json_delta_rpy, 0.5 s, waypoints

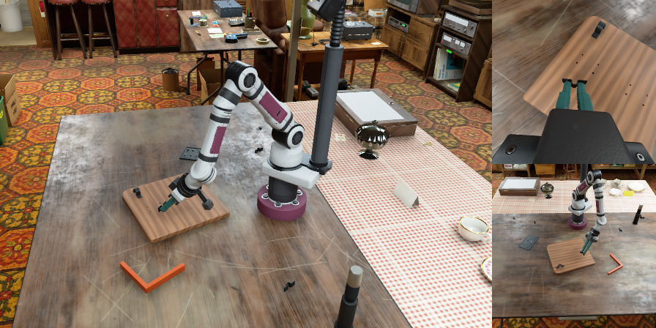R 298 -263 78, -3 -63 -77, -100 -2 5, 10. Camera 1142 506 932, -74 -42 -52, -51 86 3

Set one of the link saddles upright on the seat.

{"arm": {"position": {"x": -56.7, "y": -61.4, "z": 13.6}, "rotation": {"roll": 4.4, "pitch": 29.7, "yaw": 5.7}, "grip": 0.08}}
